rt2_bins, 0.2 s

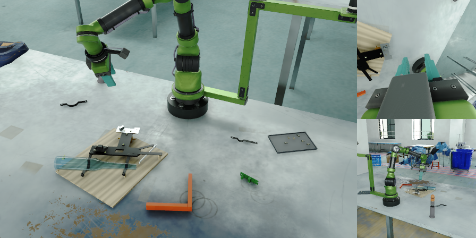R 233 -195 218, -45 -6 -89, -78 -46 43, 39. Camera 1054 430 787, -73 -33 -60, -41 91 0

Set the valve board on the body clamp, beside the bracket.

0 148 160 123 139 138 138 148
